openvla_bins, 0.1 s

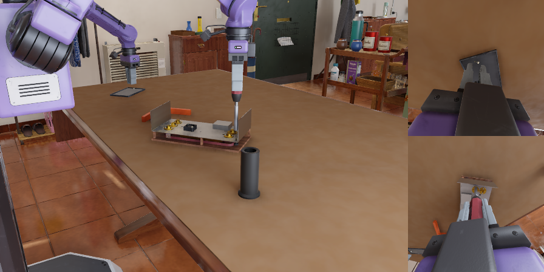R 91 -141 1007, 1 94 35, -7 35 -93, 28. L -339 -257 1709, 2 94 34, 66 25 -71, 17. Base. Camera 1155, -2 -94 -35

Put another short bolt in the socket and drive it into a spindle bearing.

128 128 128 128 128 128 0 128 128 128 128 128 128 47 128 128 128
